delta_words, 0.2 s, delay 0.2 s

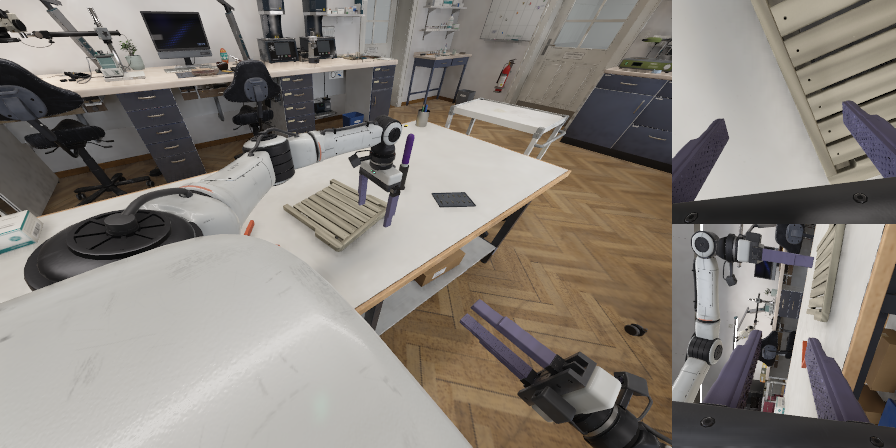R 264 416 201, -58 0 82, 0 100 0, 46. L 124 458 571, 0 100 0, -52 0 85, 120. Base. Head 55 42. Camera 1316, 0 67 74, 100 0 0

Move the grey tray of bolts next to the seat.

R right 0 tipaway 0 L right 30 up 3 near 1 cw 22 B500500500
